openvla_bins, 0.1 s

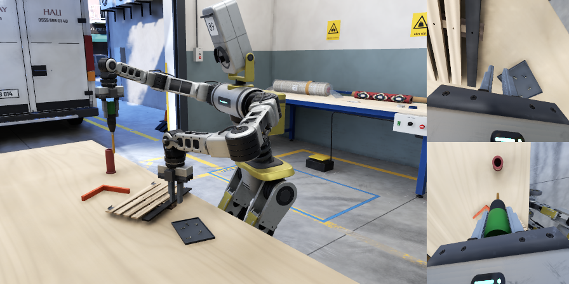R -441 -119 1532, 0 97 24, 77 -16 62, 37. L -126 194 1207, 1 97 24, 90 10 -42, 19. Base. Camera 1306, -1 -97 -24

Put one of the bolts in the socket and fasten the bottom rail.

137 134 112 128 112 125 0 136 133 116 128 130 129 37 128 128 128
